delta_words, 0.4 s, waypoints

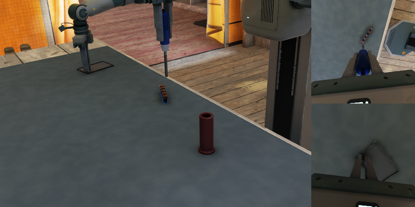R -353 554 1617, 0 100 0, 14 0 99, 11. L 9 323 1234, 0 100 1, 67 0 75, 33. Base. Camera 573, -3 42 91, 100 6 0

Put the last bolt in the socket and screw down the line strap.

R down 2 tipaway 0 close 11 L up 1 close 10 B500500500
